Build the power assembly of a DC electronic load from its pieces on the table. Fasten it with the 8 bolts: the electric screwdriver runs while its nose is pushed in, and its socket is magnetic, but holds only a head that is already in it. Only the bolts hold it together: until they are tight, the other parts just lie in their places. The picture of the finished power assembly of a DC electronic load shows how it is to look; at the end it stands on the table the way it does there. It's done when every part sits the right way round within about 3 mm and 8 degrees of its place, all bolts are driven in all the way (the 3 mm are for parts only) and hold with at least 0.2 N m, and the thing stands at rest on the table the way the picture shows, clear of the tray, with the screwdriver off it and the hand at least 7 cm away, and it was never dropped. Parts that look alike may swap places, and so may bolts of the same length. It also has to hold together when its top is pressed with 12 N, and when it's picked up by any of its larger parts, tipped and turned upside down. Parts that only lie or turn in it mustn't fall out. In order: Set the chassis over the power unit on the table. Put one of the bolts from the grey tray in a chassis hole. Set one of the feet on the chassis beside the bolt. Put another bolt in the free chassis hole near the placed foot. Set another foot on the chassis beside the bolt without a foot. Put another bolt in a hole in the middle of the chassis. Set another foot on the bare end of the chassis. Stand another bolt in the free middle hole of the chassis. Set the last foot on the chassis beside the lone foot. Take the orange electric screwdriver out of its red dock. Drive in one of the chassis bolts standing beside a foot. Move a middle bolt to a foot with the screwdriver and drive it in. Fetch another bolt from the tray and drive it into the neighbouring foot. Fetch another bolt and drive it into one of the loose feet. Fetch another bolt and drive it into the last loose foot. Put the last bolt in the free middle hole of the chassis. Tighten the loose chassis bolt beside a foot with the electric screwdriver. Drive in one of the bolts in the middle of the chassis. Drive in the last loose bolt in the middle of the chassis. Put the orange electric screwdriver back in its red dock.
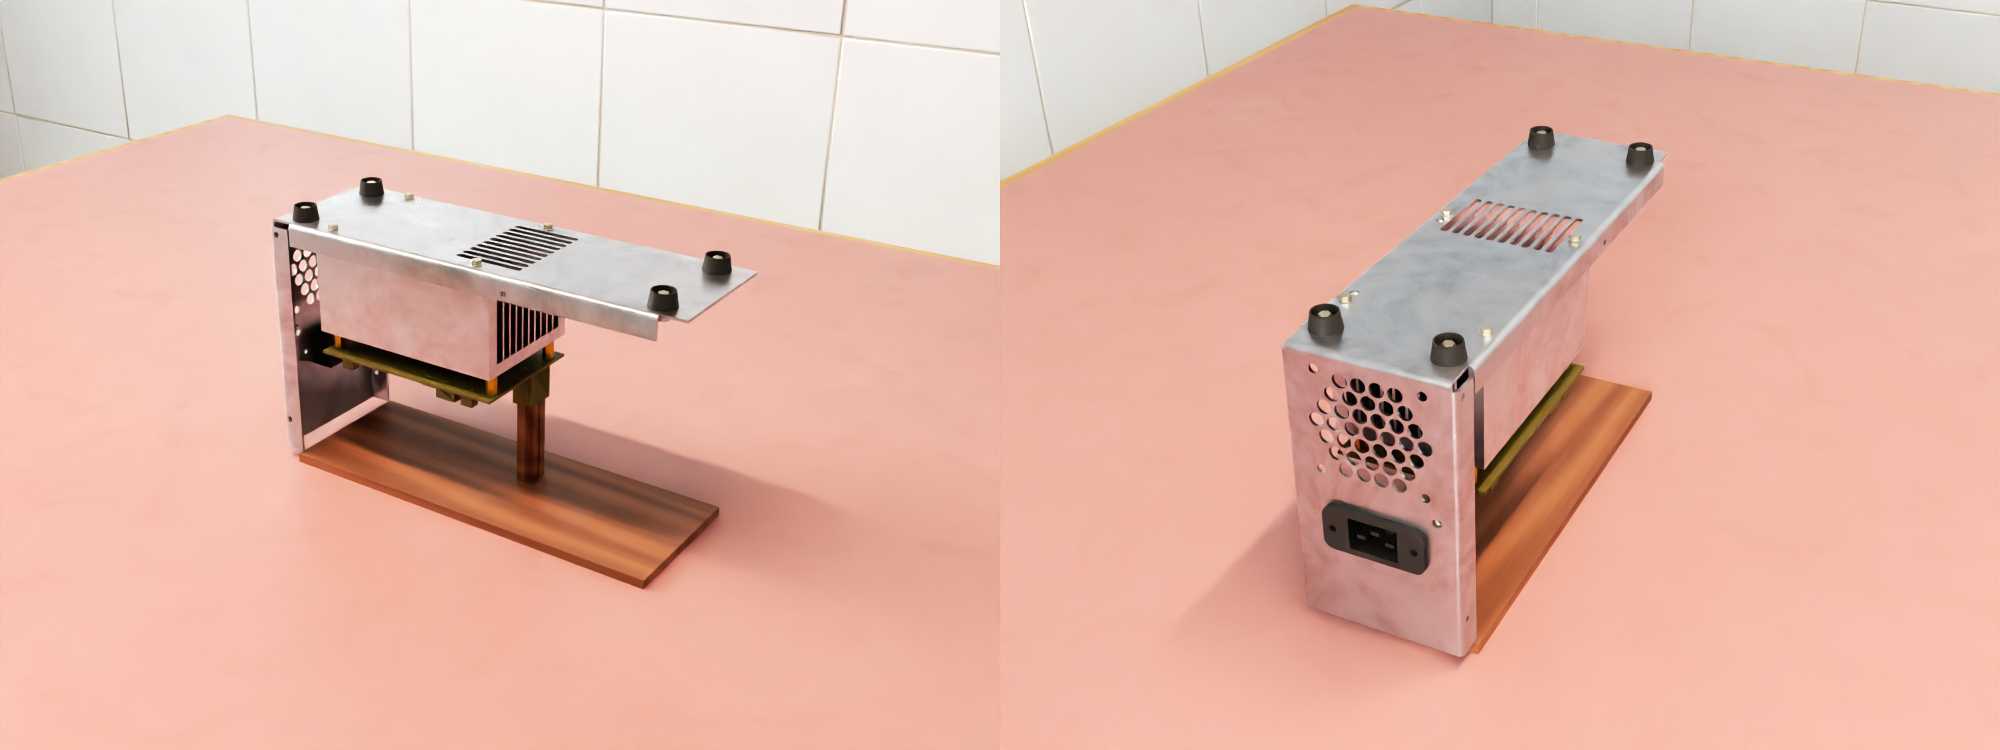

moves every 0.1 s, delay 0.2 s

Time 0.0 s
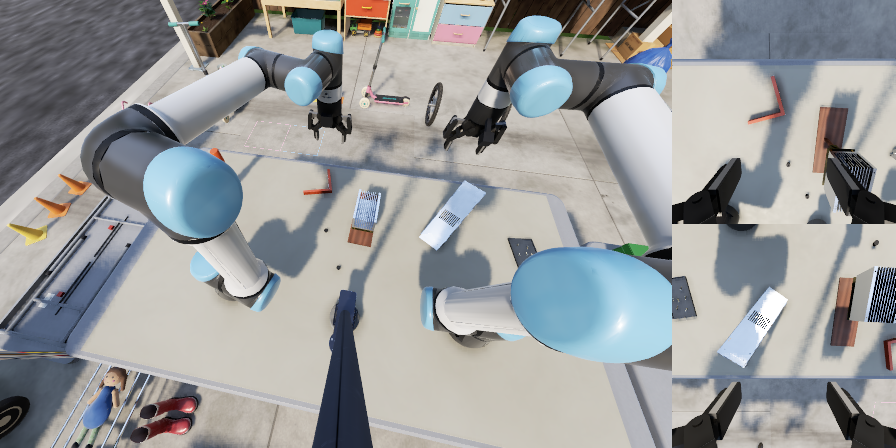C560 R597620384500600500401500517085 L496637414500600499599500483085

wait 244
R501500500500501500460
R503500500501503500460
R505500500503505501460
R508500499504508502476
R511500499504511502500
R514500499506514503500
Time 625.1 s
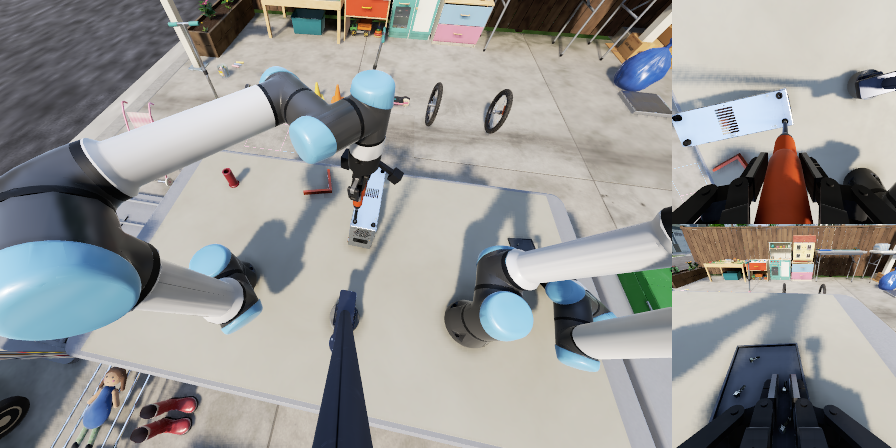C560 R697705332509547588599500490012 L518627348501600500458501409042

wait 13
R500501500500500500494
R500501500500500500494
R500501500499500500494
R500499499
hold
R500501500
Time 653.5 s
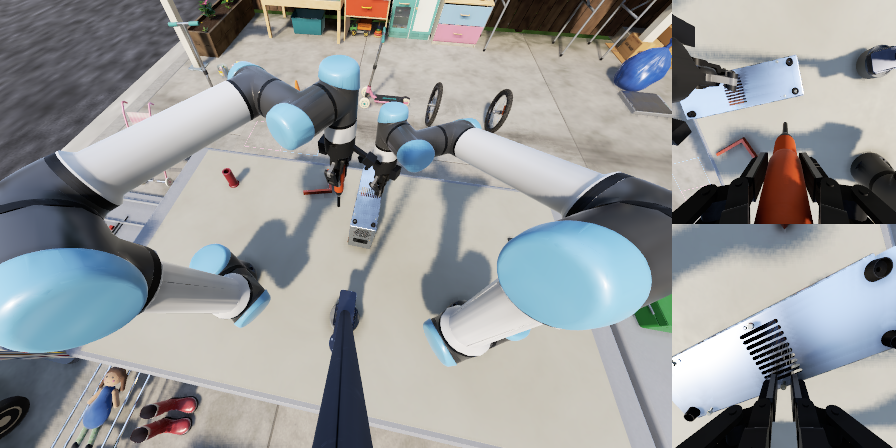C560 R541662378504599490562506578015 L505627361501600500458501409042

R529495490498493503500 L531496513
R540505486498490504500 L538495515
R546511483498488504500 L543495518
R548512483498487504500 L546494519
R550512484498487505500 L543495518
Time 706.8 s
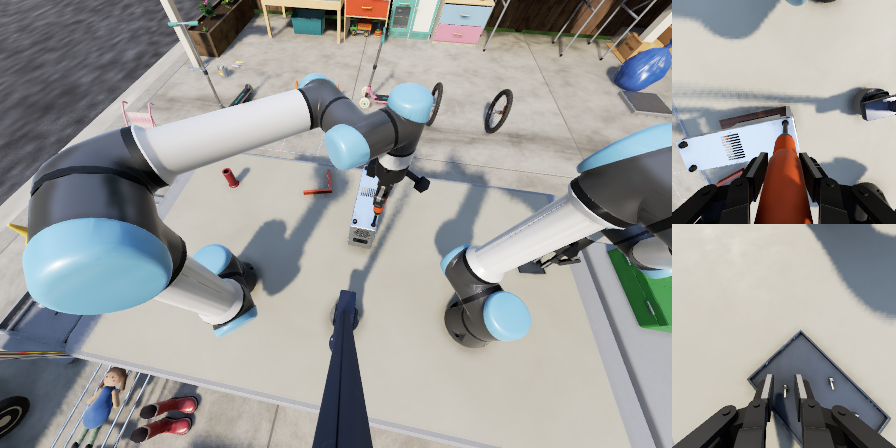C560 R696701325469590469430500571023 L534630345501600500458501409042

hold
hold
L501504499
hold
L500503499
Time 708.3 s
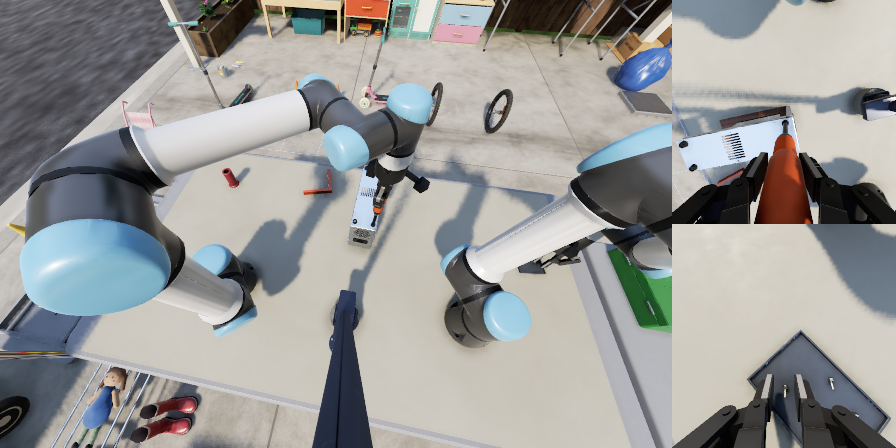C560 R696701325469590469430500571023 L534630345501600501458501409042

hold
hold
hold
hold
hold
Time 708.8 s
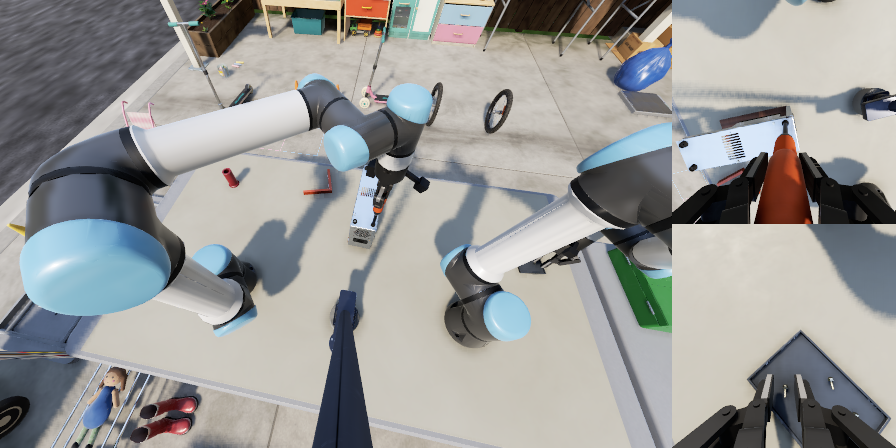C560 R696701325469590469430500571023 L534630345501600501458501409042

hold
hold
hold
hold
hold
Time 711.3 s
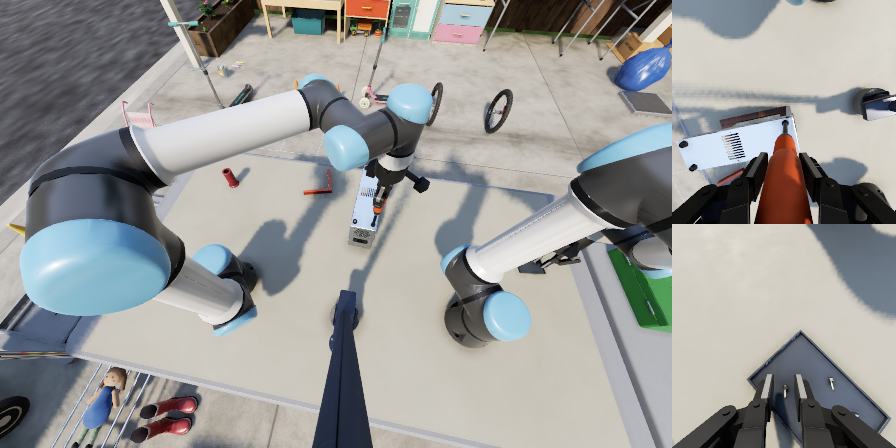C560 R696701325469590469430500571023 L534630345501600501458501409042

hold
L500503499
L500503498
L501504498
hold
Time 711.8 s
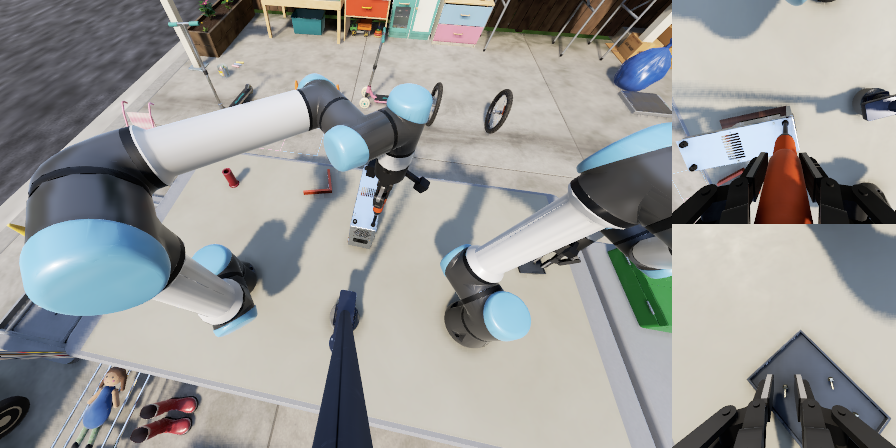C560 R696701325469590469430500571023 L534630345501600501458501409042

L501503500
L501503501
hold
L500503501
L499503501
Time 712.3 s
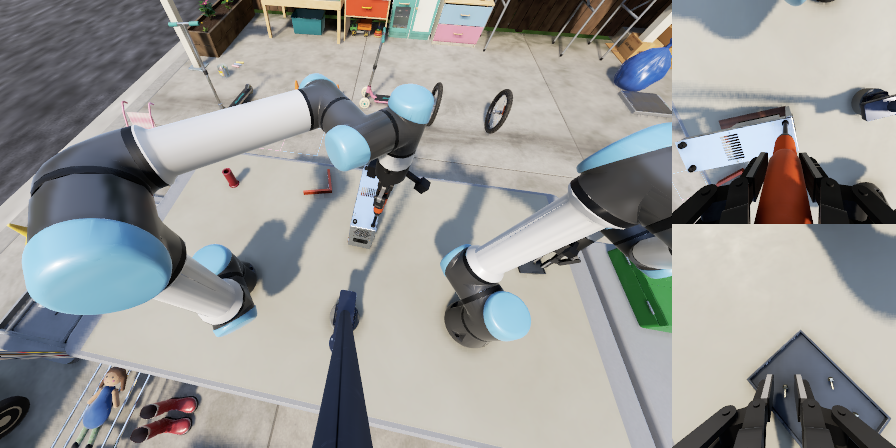C560 R696701325469590469430500571023 L534630345500600500458500409042

hold
L499503500
L499503499
L499503498
L500504498
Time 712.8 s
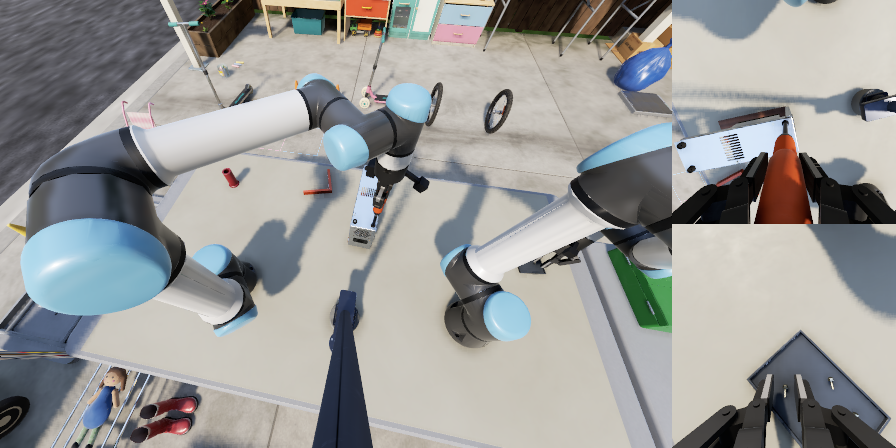C560 R696701325469590469430500571023 L534630345501600500458501409042

L501504499
L502503500
L502503500
L501504501
hold
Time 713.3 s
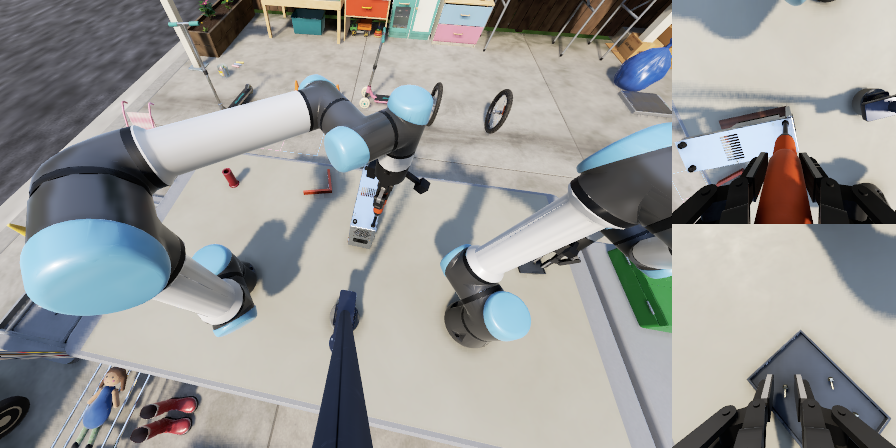C560 R696701325469590469430500571023 L534630345500600501458501409042

L500503500
L499502500
hold
L500503500
hold
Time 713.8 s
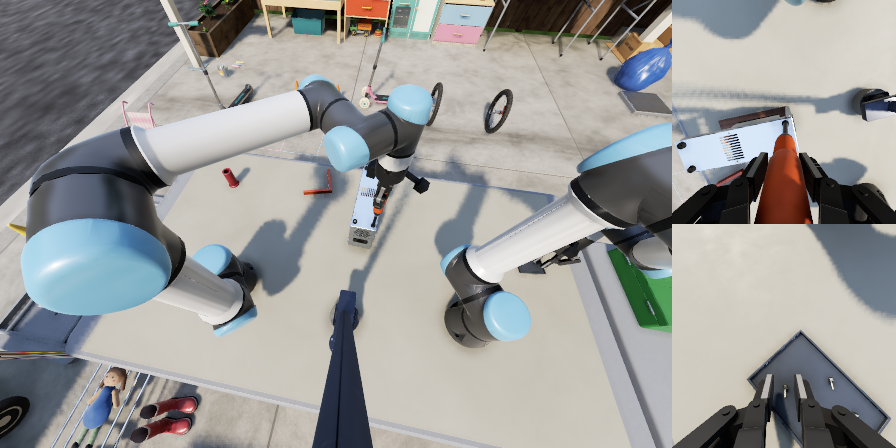C560 R696701325469590469430500571023 L534631345501600500458501409042

hold
hold
hold
hold
hold
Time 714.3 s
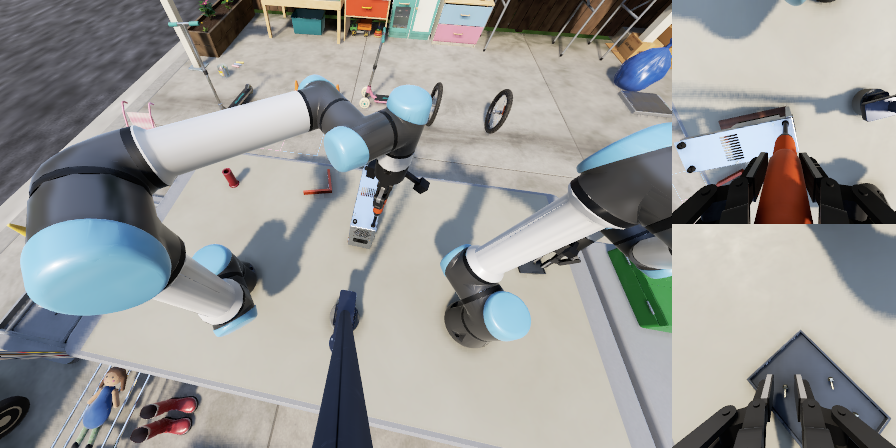C560 R696701325469590469430500571023 L534631345501600500458501409042

hold
hold
hold
hold
hold
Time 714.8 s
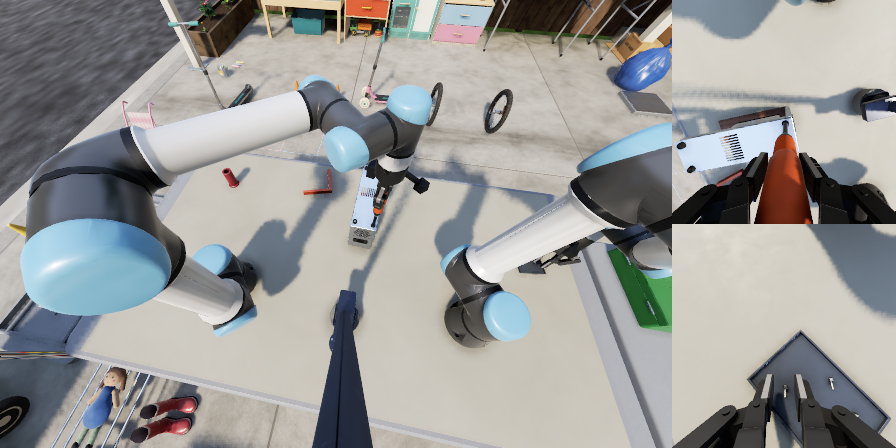C560 R696701325469590469430500571023 L534631345501600500458501409042

hold
hold
hold
hold
hold
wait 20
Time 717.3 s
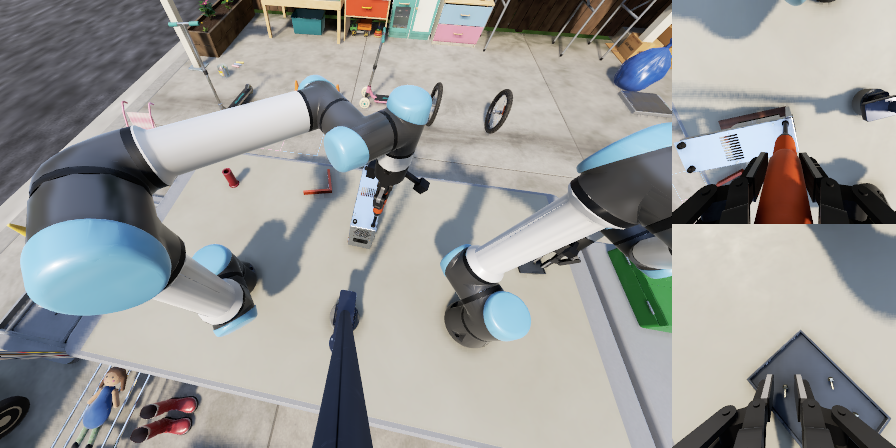C560 R696701325469590469430500571023 L534631345501600500458501409042

hold
hold
hold
hold
hold
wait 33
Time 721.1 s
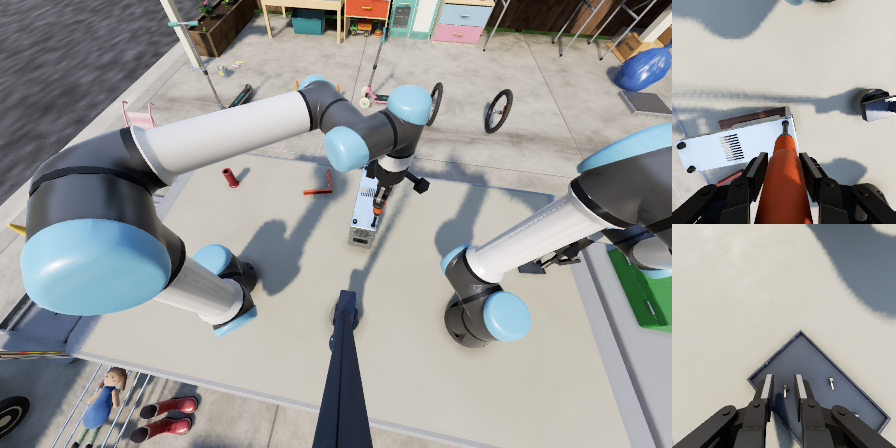C560 R696701325469590469430500571023 L534631345501600500458501409042

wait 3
L499503500
L498504500
hold
hold
L500504500
hold
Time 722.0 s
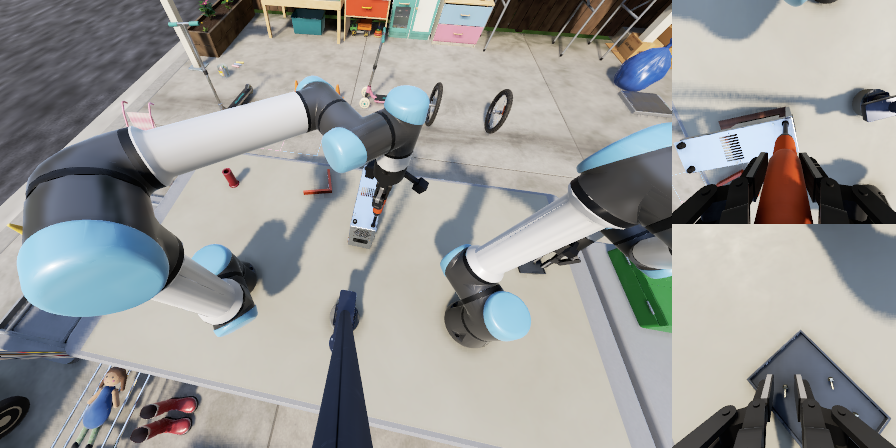C560 R696701325469590469430500571023 L534631345502600500458501409042

L500504500
hold
L499505500
hold
L500499500
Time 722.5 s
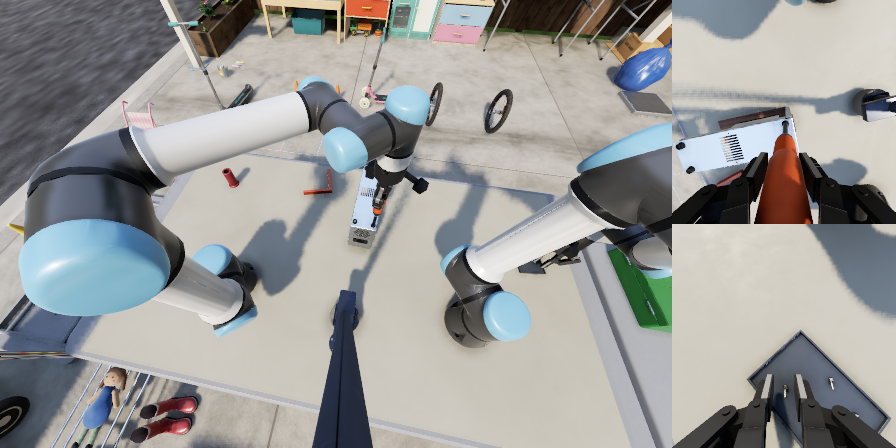C560 R696701325469590469430500571023 L534631345501600500458501409042

hold
L500501500500500500500
hold
hold
hold
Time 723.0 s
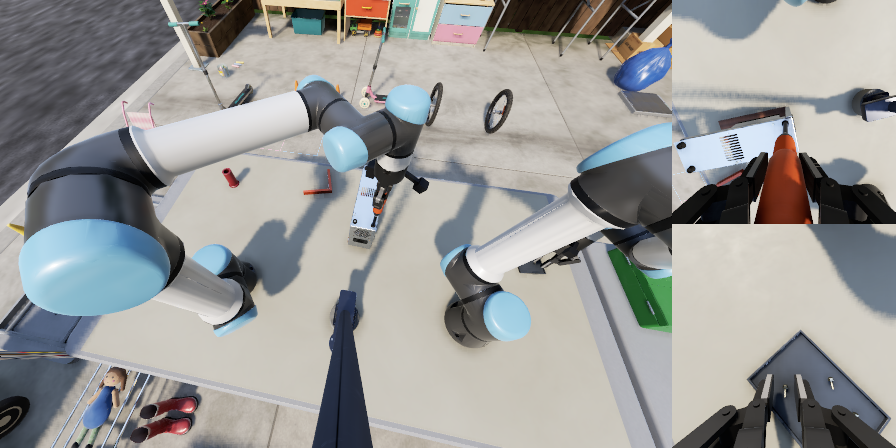C560 R696701325469590469430500571023 L534631345502600500458501409042

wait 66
L500498500
L500494500
L499489500
L499486500
L500490500
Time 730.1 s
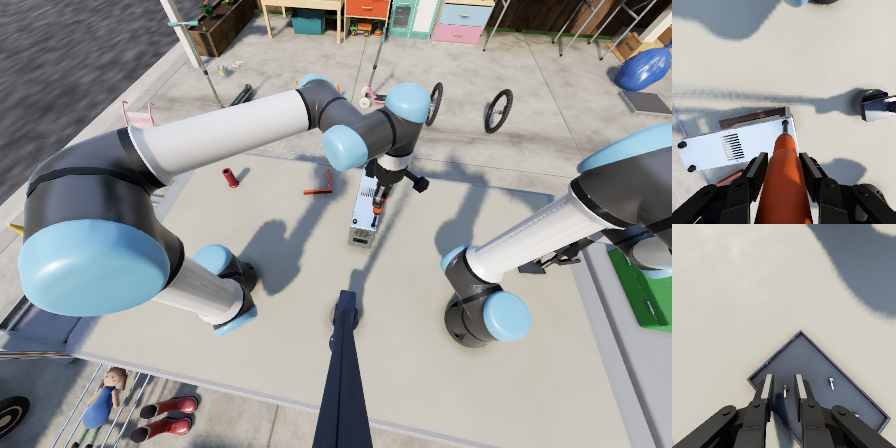C560 R695701325469590469430500571023 L534629345502600500458501409042

hold
hold
hold
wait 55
R500500500500500500490
R500502500500501500500
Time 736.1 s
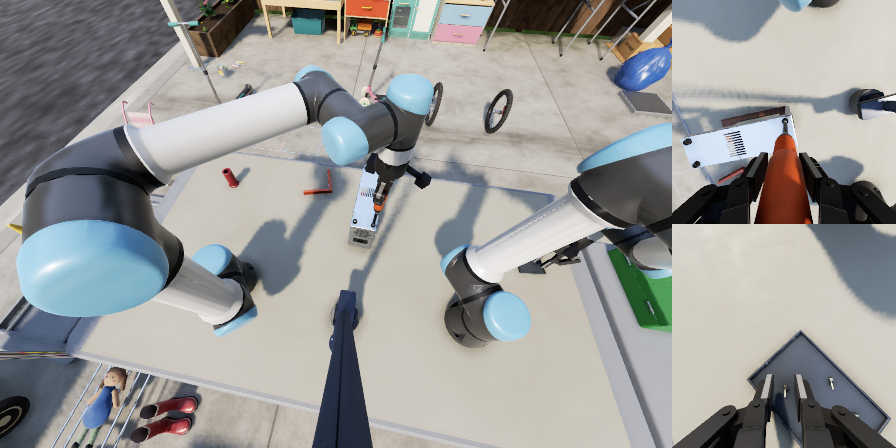C560 R696701325469590469430500571023 L534626345502600500458501409042

R499504501500502500500
R499505501500503500500
R499505501
R500505500500502500500
R500504500
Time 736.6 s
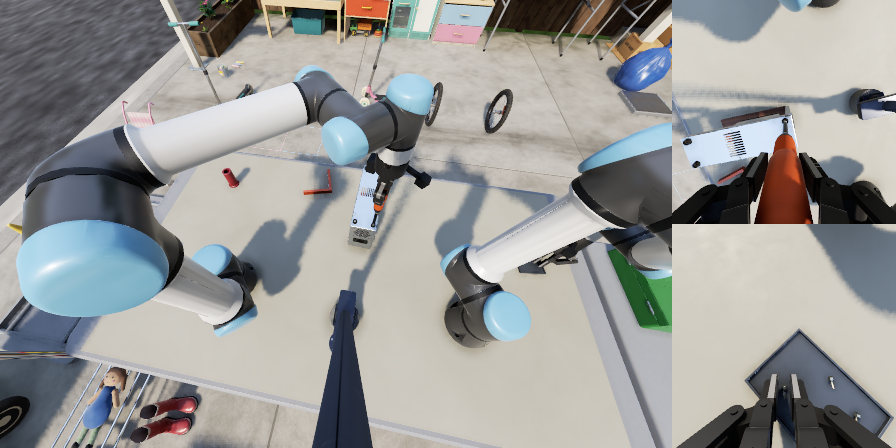C560 R695702325468590470432500573013 L534626345502600500458501409042

R500503500
R500502500
R500502500
R501503500
R500504500
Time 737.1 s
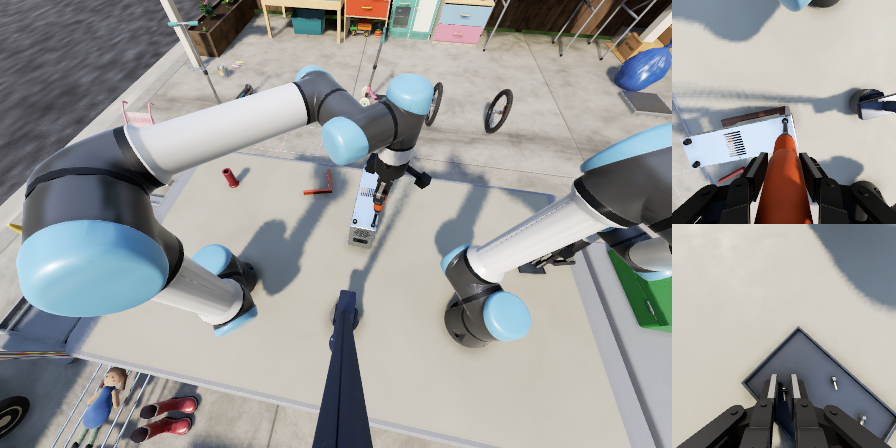C560 R695705325467590470433500574013 L534626345502600500458501409042

R500500500
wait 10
R500501500
hold
R500502500
hold
hold
hold
hold
hold
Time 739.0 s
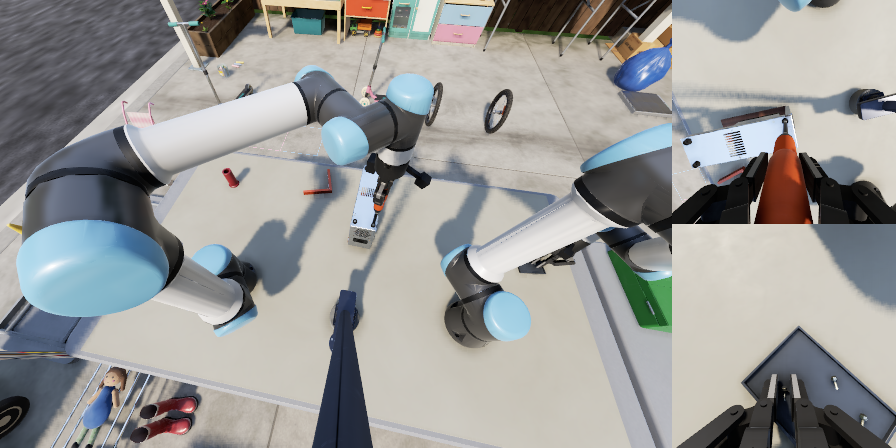C560 R695705325467590470433500574013 L534626345502600500458501409042

hold
hold
R500502500500500500494
R500502500500500500494
R500502500500500500494
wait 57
R500500500
R499496500500499500500
R499494500501496499500
R500495500501493499500
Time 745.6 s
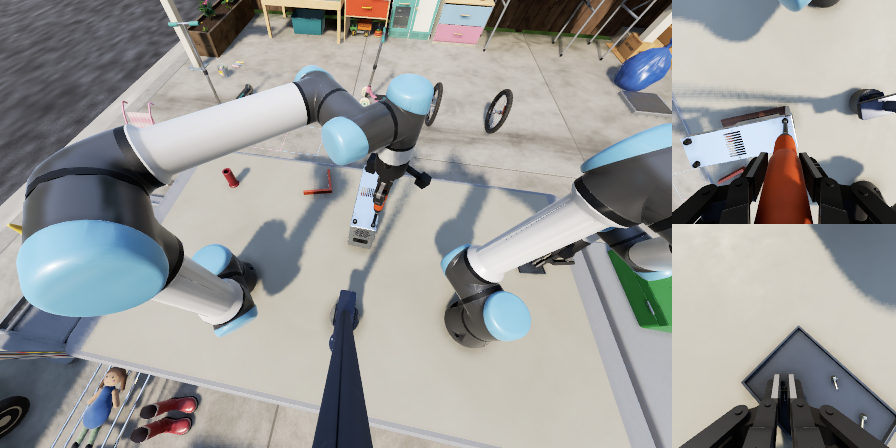C560 R695705325467590470433500574007 L534626345502600500458501409042

R501498500500490500500
R500500500500487500500
R500500499500485499500
R500500499500483499500
R500500500500482500500
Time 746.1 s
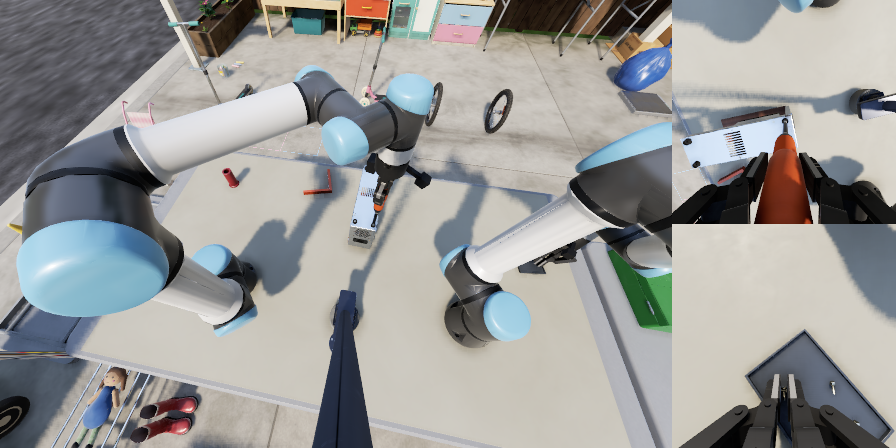C560 R695703325472590466423500563007 L534626345502600500458501409042

R501500500499483500500
R501499500499483500500
R500499500500483500500
R500499500500482500500
R500500500501482500500
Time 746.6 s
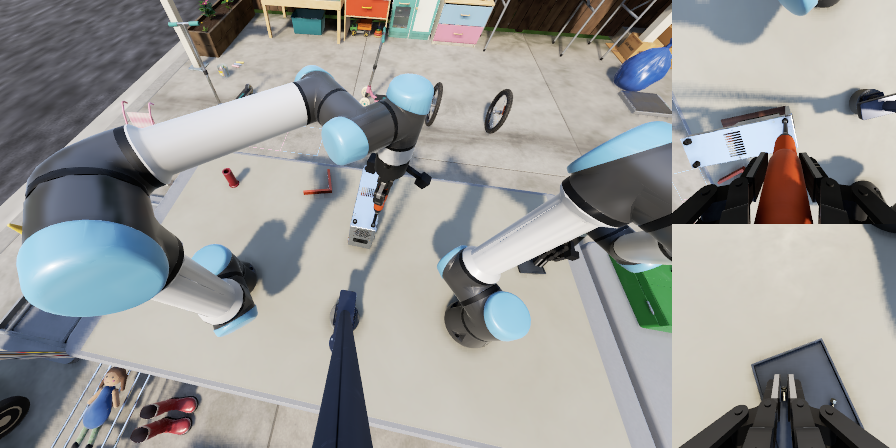C560 R696703325485590459407500536007 L534626345502600500458501409042

R501500499501482500500
R501500500500483499500
R500500500500484499500
R500500500499485500500
R500500500499487500500
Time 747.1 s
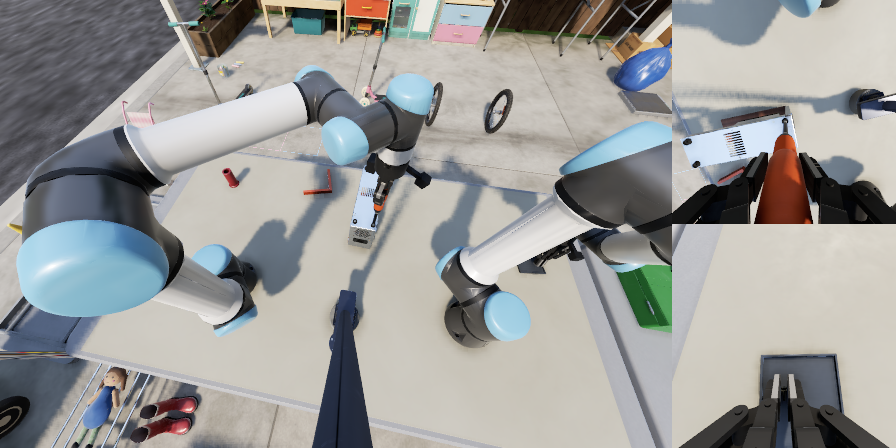C560 R696703325500590457400500500007 L534626345502600500458501409042

R501500500499490499500
R500501500499493499500
R499503500500495500500
R500504500
R501505500500499500500
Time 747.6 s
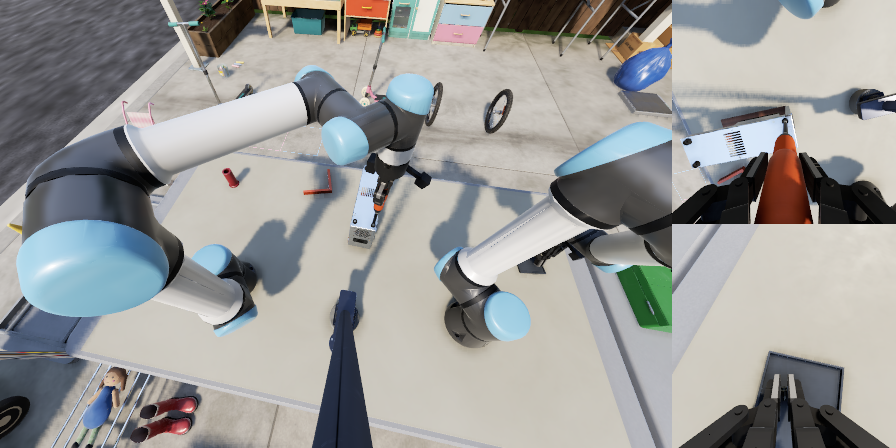C560 R696703325508590457402500481007 L534626345502600500458501409042

R500505500
hold
R500500500
hold
hold
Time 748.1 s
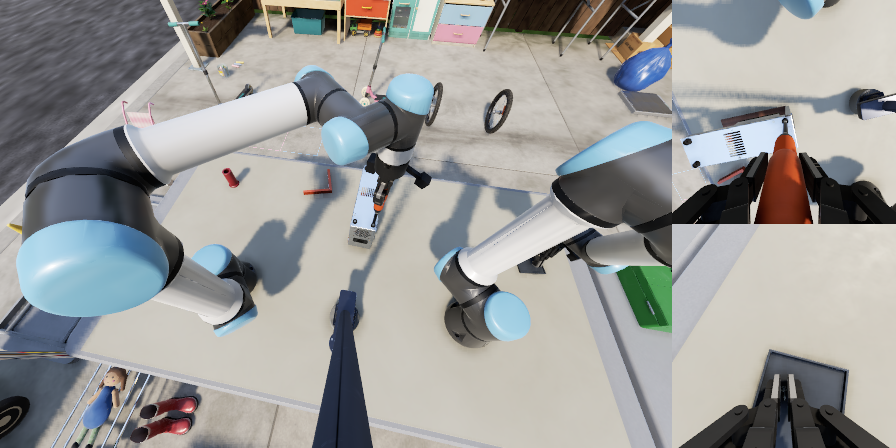C560 R696705325509590457402500479007 L534626345502600500458501409042

hold
hold
hold
hold
R500500500500500500507
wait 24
R500499500
R500493500
R499487501500501500508
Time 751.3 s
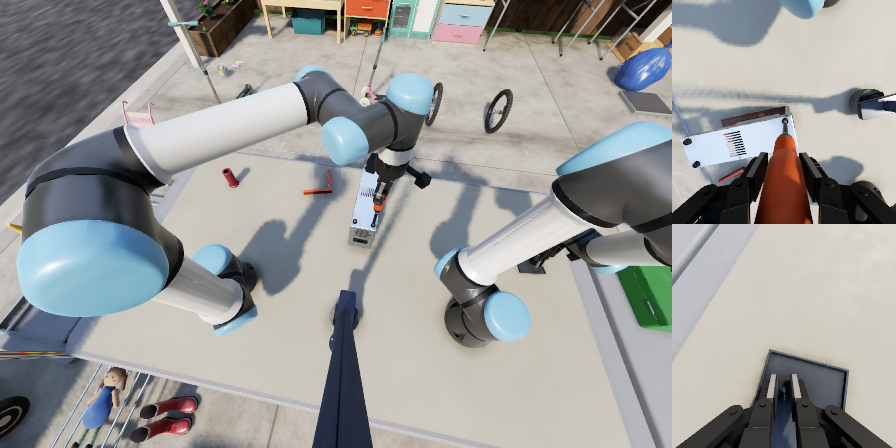C560 R696705325509590457402500479014 L534626345502600500458501409042

R500485501502504499500
R500488500505508498500
R501493500507511497500
R500498500508513496500
R500500499509515496500
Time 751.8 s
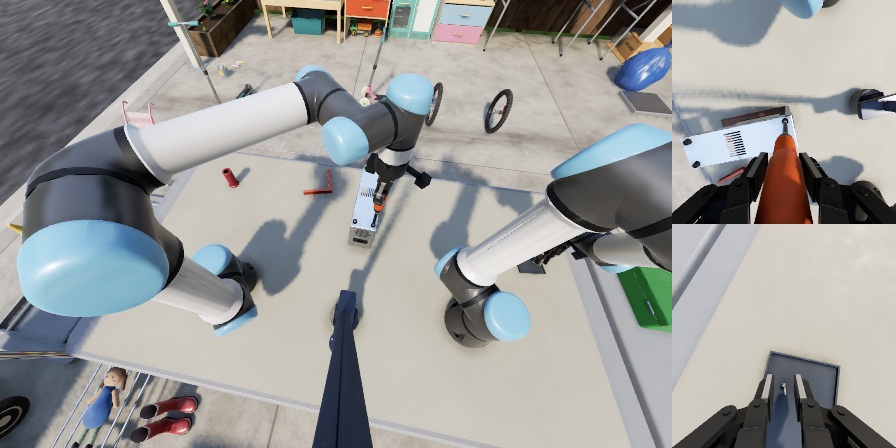C560 R696699325508591460401502485022 L534626345502600500458501409042

R500499499509516496500
R500499500509516497500
R500500500509516497500
R501500500509517498500
R500499500509517499500
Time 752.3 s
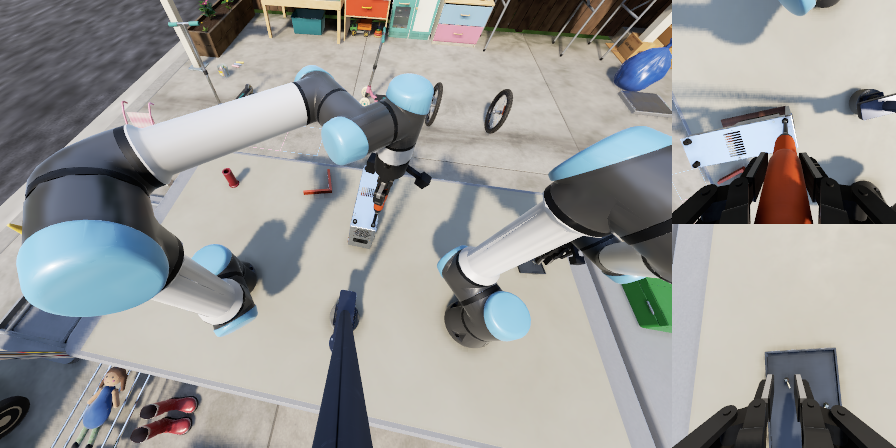C560 R696698325505597474402510517022 L534626345502600500458501409042

R500499500509516499500
R500499500509516499500
R499500499508517500500
R499499500508517500500
R500499500508516501500
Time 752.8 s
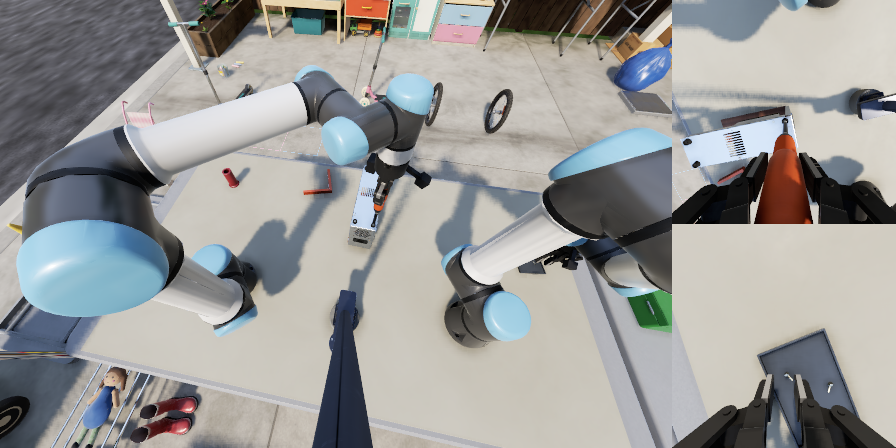C560 R696698325502599490413507548022 L534626345502600500458501409042

R501499500509517501500
R500500500508517502500
R500499500508516502500
R500499500508516503500
R500499500508517504500
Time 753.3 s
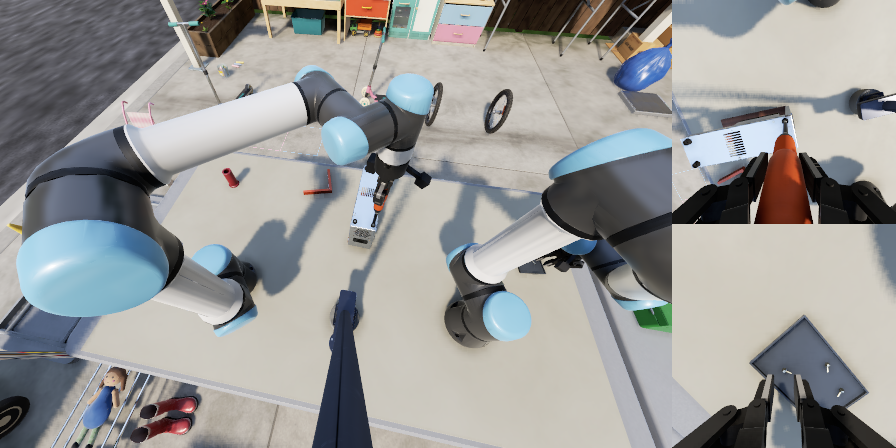C560 R696698325499600503430497571022 L534626345502600500458501409042

R500499500508517504500
R500499500507516504500
R500499500507516505500
R500499500508516506500
R500499499508516506500
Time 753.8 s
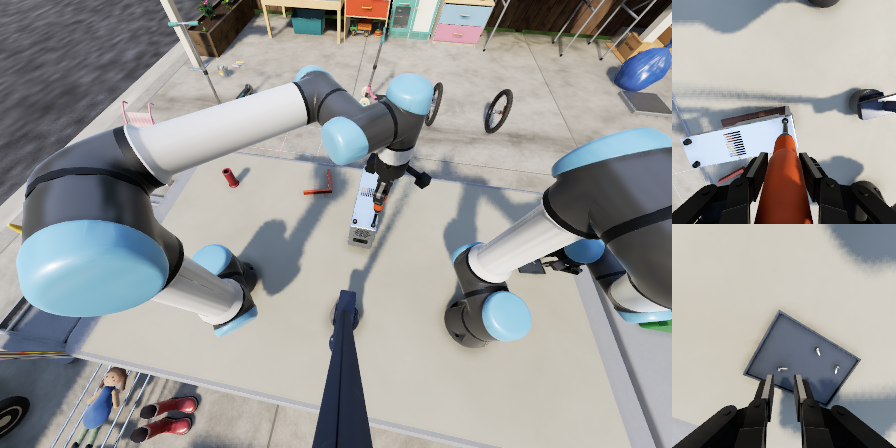C560 R696697325496598518456482588022 L534626345502600500458501409042

R500499500507516506500
R500499500507516507500
R500499500507516508500
R500499500507516508500
R500499500507515508500
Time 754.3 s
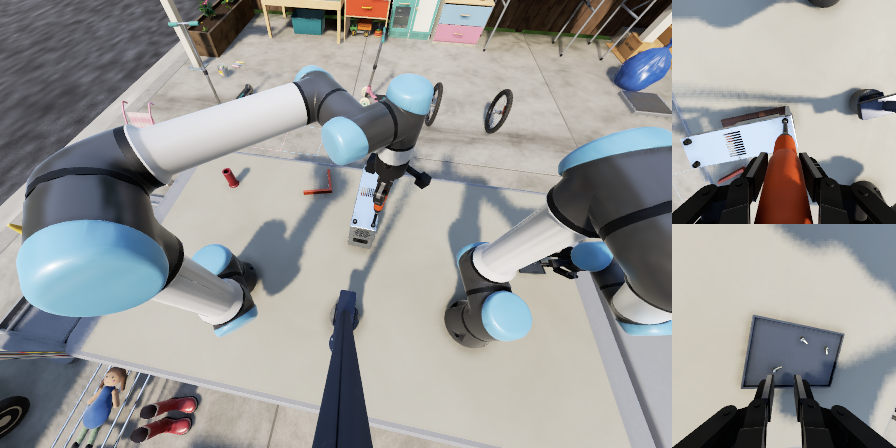C560 R696697325492594535491465593022 L534626345502600500458501409042

R500500500507514509500
R500499499506515509500
R500499499506515510500
R501499500507514510500
R500499500507514511500
